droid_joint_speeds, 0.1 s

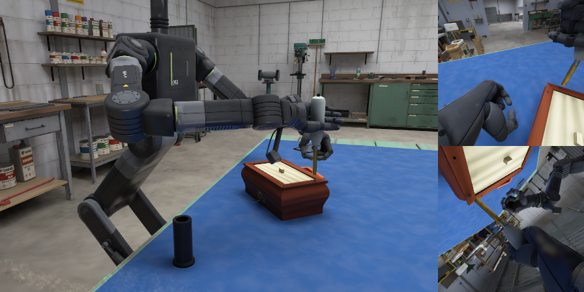R joints 51 52 -54 88 -47 28 14, 621 -194 251, 95 30 -6, -30 93 -20, 0, tips 18 65 116, 20 79 126, 5 45 123, -12 60 120, -28 86 110. L joints 47 15 -53 86 30 -58 63, 559 -44 107, 0 -51 -86, -100 0 0, 2, tips 17 -35 106, 18 -59 108, 7 -43 74, -10 -40 66, -21 -39 59. Torso joints 310. Base. Camera 631 -1073 401, -35 91 -24, 94 35 -1

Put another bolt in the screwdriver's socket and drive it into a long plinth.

[0.05, 0.01, -0.04, 0.04, -0.03, -0.03, 0.07, 1.00, 0.000, 0.000, 0.000, 0.000, 0.000, 0.000, 0.000, 0.000, 0.000, 0.000, 0.000, 0.000, 0.000, 0.000, 0.000, 0.00, 0.00, 0.00, 0.00, 0.00, 0.00, 0.00, 0.99, 0.000, 0.000, 0.000, 0.000, 0.000, 0.000, 0.000, 0.000, 0.000, 0.000, 0.000, 0.000, 0.000, 0.000, 0.000, 0.000, 0.000, 0.000, 0.00]
